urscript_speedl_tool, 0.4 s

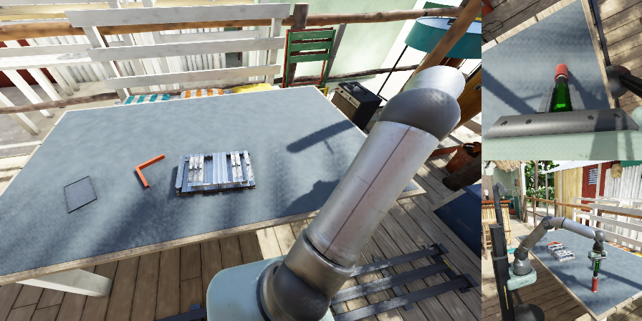R 545 449 508, 0 100 1, -12 1 -99, 27. Base. Camera 630, 0 74 67, 100 0 0

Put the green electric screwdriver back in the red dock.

speedl(in_tool([-0.002, 0.000, 0.011, 0.00, 0.00, 0.00]), a=5)
rq_move(255)
set_base([0.000, 0.000, 0.000])
